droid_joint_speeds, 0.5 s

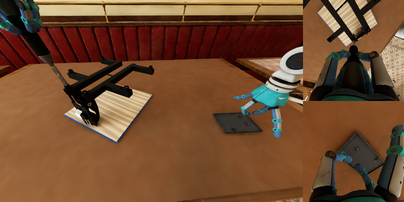R joints 85 43 -128 76 -65 38 109, 496 -311 808, -1 0 -100, -28 96 1, 15, tips 0 -14 112, 96 0 108, 0 14 111, -92 0 112. L joints 87 92 -82 121 -76 80 -48, 377 361 1086, 1 -4 -100, -8 -100 4, 22, tips 0 17 122, 17 0 123, 0 -18 122, -18 0 123. Torso joints 515. Base. Head 12 42. Camera 158 18 1115, 73 16 -67, 21 -98 0

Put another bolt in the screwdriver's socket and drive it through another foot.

[0.00, 0.00, 0.00, 0.00, 0.00, 0.00, 0.00, 0.88, 0.000, 0.000, 0.000, 0.000, 0.000, 0.000, 0.000, 0.000, 0.000, 0.000, 0.000, 0.000, 0.00, -0.03, 0.01, 0.01, -0.01, 0.00, 0.04, 0.95, 0.000, 0.000, 0.000, 0.000, 0.000, -0.002, 0.000, 0.000, 0.000, 0.000, 0.000, 0.000, 0.000, 0.000, 0.000, 0.000, 0.00, 0.00]
